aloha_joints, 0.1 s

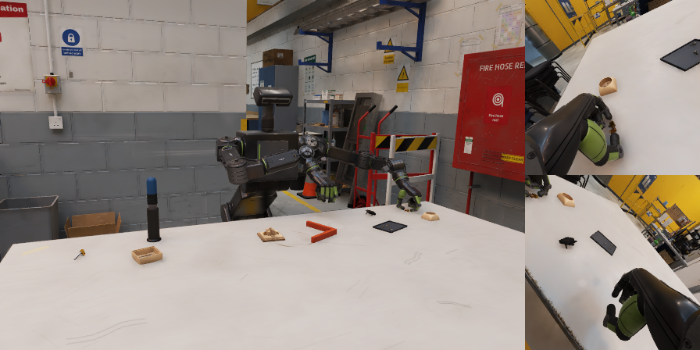R joints 79 9 -77 100 42 -87 64, 487 87 55, 8 -2 -100, 93 36 7, 5, tips 18 32 107, 18 62 108, 6 43 74, -10 40 66, -22 39 60. L joints 34 72 -30 92 65 -55 36, 531 463 -1, 11 -20 -97, -95 -32 -4, 15, tips 17 -26 107, 17 -68 108, 6 -44 74, -10 -40 66, -21 -39 60. Torso joints 240. Base. Camera 1827 -686 468, -92 34 -19, 34 94 1
[0.596, 1.257, -0.525, 1.605, 1.127, -0.968, 0.635, 0.16, 0.017, -0.026, 0.107, 0.017, -0.068, 0.108, 0.006, -0.044, 0.074, -0.010, -0.040, 0.066, -0.021, -0.039, 0.060, 1.378, 0.156, -1.344, 1.744, 0.737, -1.524, 1.109, 0.05, 0.018, 0.032, 0.107, 0.018, 0.062, 0.108, 0.006, 0.043, 0.074, -0.010, 0.040, 0.066, -0.022, 0.039, 0.060, 0.240, 0.000, 0.000, 0.000]

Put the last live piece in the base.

[0.593, 1.255, -0.525, 1.604, 1.125, -0.964, 0.636, 0.16, 0.017, -0.025, 0.107, 0.017, -0.069, 0.108, 0.006, -0.043, 0.075, -0.010, -0.041, 0.066, -0.021, -0.039, 0.060, 1.378, 0.156, -1.344, 1.744, 0.737, -1.524, 1.109, 0.05, 0.018, 0.032, 0.107, 0.018, 0.061, 0.108, 0.006, 0.043, 0.074, -0.010, 0.040, 0.066, -0.021, 0.039, 0.059, 0.240, 0.000, 0.000, 0.000]
